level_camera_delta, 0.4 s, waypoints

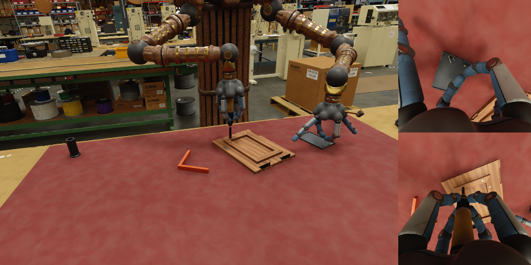R 125 444 1050, 4 100 1, 82 -3 -58, 28, tips 0 -25 180, 22 0 178, 0 22 178, -25 4 180. L 541 546 976, 0 100 0, 15 0 -99, 6, tips 0 13 163, 146 0 158, 0 -13 163, -146 0 157. Base. Camera 589, -2 44 90, 100 5 0

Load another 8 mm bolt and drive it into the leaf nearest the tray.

R499503500500500500485t500505498i500500499m499498499r507497497 L500500500500500500501t500500500i500500500m500500499r500500500 B500500500
